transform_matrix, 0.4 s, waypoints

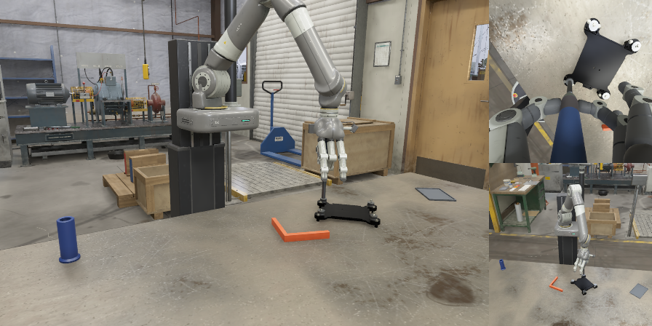R 480 215 140, -1 -1 -100, 88 -47 0, 22, tips 0 -26 157, 30 94 176, 0 20 159, -30 94 176. Base. Camera 1335 -644 426, -83 52 -22, 53 85 0
matrix: 0.475 0.880 -0.007 0.480 0.880 -0.475 -0.007 0.215 -0.009 -0.003 -1.000 0.140; gripper: 0.022; thumb: 0.000 -0.026 0.157; index: 0.030 0.094 0.176; middle: 0.000 0.020 0.159; ring: -0.030 0.094 0.176
base: 0.000 0.000 0.000

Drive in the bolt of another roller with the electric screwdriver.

matrix: 0.475 0.880 -0.010 0.479 0.880 -0.475 -0.006 0.215 -0.011 -0.006 -1.000 0.130; gripper: 0.008; thumb: 0.000 -0.011 0.150; middle: 0.000 -0.005 0.145
